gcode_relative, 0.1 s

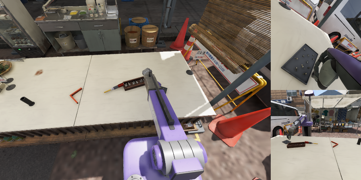R 636 -97 802, -2 1 -100, -46 -89 0, 0, tips 18 43 103, 20 54 102, 7 33 75, -8 29 67, -17 30 60. Base. Head -5 54. Camera 29 165 1653, 58 -5 -81, -9 -100 0

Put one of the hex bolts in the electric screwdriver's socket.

G91 G1 X1.6 Y22.0 Z1.0 A-0.1 B0.2 C4.6 S0.0
